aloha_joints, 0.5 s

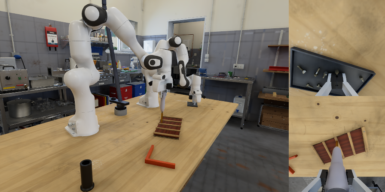R joints 23 -2 25 140 1 42 47, 382 -6 218, 1 0 -100, 0 100 0, 34. L joints -80 28 26 145 -52 15 -143, 366 648 16, 0 0 -100, 67 -74 0, 2. Camera 904 -931 464, -57 79 -23, 81 59 2
[-1.390, 0.482, 0.462, 2.536, -0.900, 0.265, -2.490, 0.02, 0.404, -0.042, 0.430, 2.439, 0.019, 0.737, 0.821, 0.43]

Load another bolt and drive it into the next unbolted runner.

[-1.390, 0.483, 0.462, 2.536, -0.900, 0.265, -2.490, 0.01, 0.404, -0.027, 0.431, 2.449, 0.013, 0.713, 0.827, 0.31]
